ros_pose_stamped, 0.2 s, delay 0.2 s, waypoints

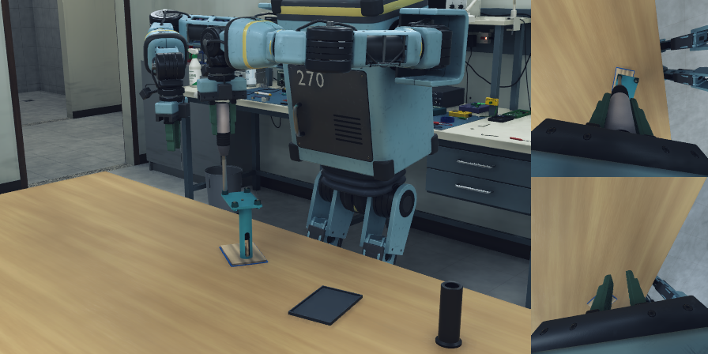R 365 -289 232, 0 0 -100, -87 -50 0, 24. L 374 -77 306, 0 1 -100, -87 50 0, 32. Base. Camera 1469 1200 650, -67 -69 -27, -72 70 -1
right_pose: {position: {x: 0.3653, y: -0.2891, z: 0.2319}, orientation: {x: 0.866, y: -0.500, z: 0.000, w: 0.000}}
right_gripper: {position: 0.0240}
left_pose: {position: {x: 0.3738, y: -0.0769, z: 0.3057}, orientation: {x: -0.502, y: 0.865, z: 0.003, w: 0.001}}
left_gripper: {position: 0.0321}
base: {forward: 0.0000, left: 0.0000, turn_left: 0.000}

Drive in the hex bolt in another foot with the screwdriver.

right_pose: {position: {x: 0.3657, y: -0.2890, z: 0.2321}, orientation: {x: 0.868, y: -0.497, z: 0.000, w: 0.001}}
left_pose: {position: {x: 0.3734, y: -0.0755, z: 0.3267}, orientation: {x: -0.502, y: 0.865, z: 0.004, w: 0.002}}
left_gripper: {position: 0.0000}
base: {forward: -0.0003, left: 0.0004, turn_left: 0.000}
